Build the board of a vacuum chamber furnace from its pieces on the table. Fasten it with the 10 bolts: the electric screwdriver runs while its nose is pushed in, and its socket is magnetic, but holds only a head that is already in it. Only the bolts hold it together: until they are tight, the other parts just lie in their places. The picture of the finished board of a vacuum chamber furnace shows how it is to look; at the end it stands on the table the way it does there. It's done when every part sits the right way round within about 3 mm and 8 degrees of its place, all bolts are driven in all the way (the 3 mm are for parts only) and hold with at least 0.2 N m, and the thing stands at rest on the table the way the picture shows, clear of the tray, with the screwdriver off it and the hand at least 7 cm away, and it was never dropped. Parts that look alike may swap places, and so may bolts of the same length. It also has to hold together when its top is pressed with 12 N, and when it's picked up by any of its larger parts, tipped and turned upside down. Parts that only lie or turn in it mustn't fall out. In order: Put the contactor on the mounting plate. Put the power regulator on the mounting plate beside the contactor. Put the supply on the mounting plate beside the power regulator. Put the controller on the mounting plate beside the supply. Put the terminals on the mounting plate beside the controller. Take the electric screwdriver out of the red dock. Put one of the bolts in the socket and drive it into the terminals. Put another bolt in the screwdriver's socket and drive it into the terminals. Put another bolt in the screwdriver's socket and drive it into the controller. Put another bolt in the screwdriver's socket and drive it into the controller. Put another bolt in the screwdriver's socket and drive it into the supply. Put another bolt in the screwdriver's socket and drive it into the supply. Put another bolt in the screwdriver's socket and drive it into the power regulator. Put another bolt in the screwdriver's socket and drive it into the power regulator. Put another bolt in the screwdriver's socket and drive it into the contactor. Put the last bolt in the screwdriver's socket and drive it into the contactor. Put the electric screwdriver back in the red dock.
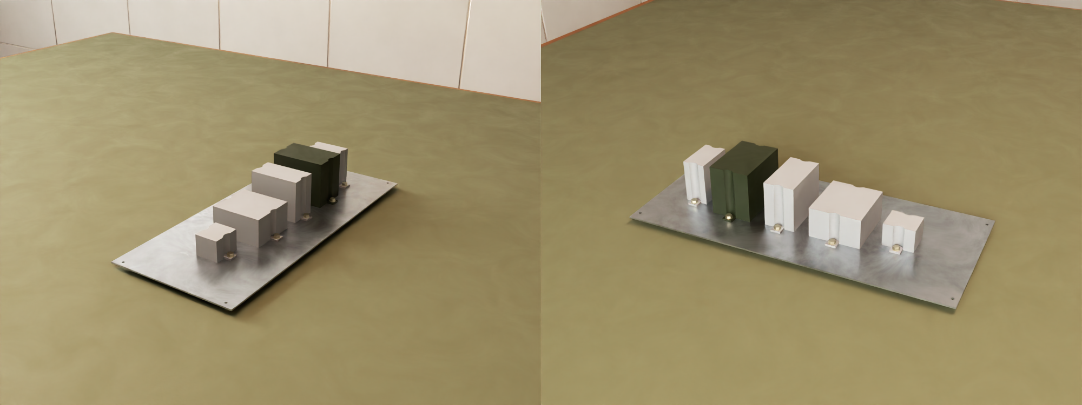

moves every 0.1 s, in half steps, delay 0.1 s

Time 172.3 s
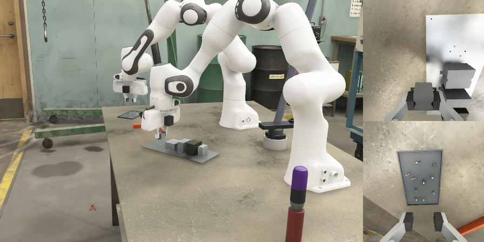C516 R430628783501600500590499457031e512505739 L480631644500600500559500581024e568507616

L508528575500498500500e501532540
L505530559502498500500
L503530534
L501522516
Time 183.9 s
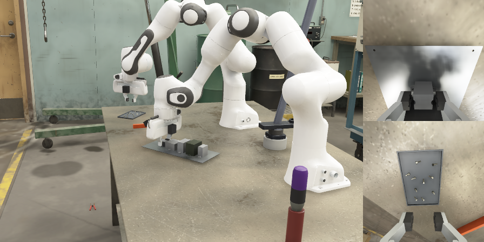C516 R430628783501600500590499457031e512505739 L482642658500600500557500582036e565517624

L499456484500498498528
L501456462500494498500
L503462438500492500500
L506468418500488500500
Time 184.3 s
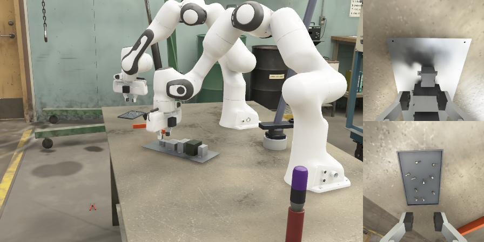C516 R430628783501600500590499457031e512505739 L482633650500600500554500584062e568509619

L509470406500486498500e517462461
L512470401500486498500
L516470401500486498500
L514470397500486498500
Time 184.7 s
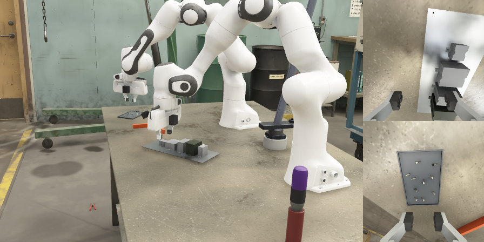C516 R430628783501600500590499457031e512505739 L484627632501600501547499589064e572501609

L516470397502486498500
L516472399502484498500
L520472401500484498500
L524472404500486498500
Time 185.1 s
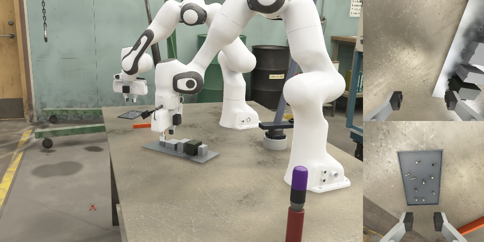C516 R430628783501600500590499457031e512505739 L487621610501600502536497593064e576494597

L526470404500486500500
L526472402500484500500
L528472404500484498500
L532470404500486498500
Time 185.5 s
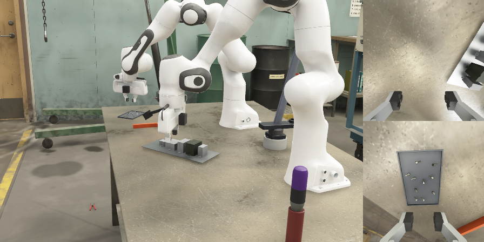C516 R430628783501600500590499457031e512505739 L493615589500600503526497597064e583488584

L535468406500486500500
L539468407500486500500
L541470409500486498500e560492422
L545472409500484498500
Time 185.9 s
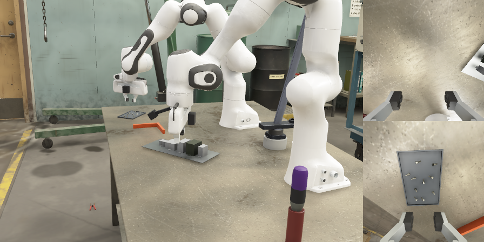C516 R430628783501600500590499457031e512505739 L501608568500600504516496599064e595485567

L547474409500484500500
L551472412500486500500
L553470414500486500500
L553470414498486500500
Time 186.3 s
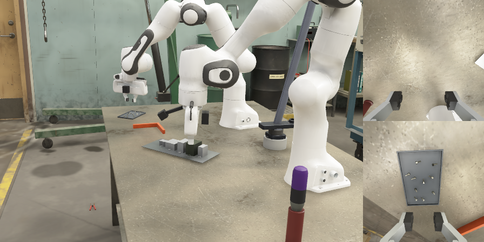C516 R430628783501600500590499457031e512505739 L513601547499600504503496600064e612486555

L553472414498486498500
L555474416498486498500
L557476416500484500500e567516491
L559476418500484500500
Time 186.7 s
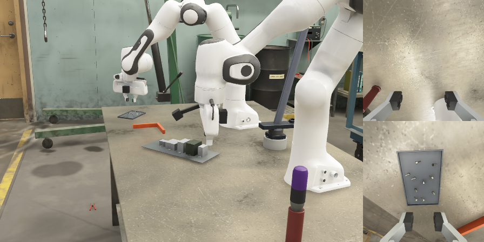C516 R430628783501600500590499457031e512505739 L525596528499600504492496600064e627489552

L560474421498486498500
L562472421498486498500
L564472421498484500500e553516512
L566474421498484500500
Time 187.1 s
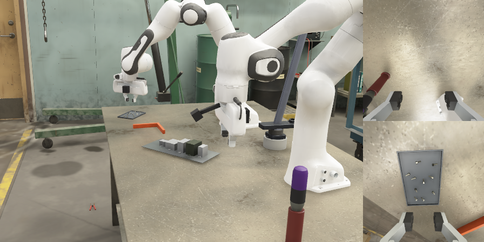C516 R430628783501600500590499457031e512505739 L537591513498600503482497598064e640492554

L568474423498486498500
L568476421498486498500
L568476421496484498500e525510516
L570478425496484498500
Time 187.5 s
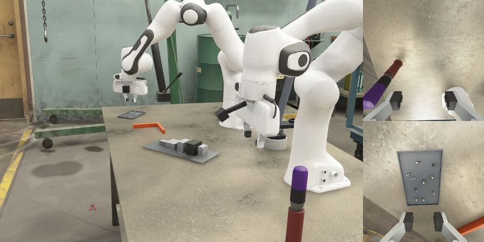C516 R430628783501600500590499457031e512505739 L552586496498600502472498596064e648495557

L570478429498486498500
L568478431498488498500
L559478436498488498500
L546482447498490498500
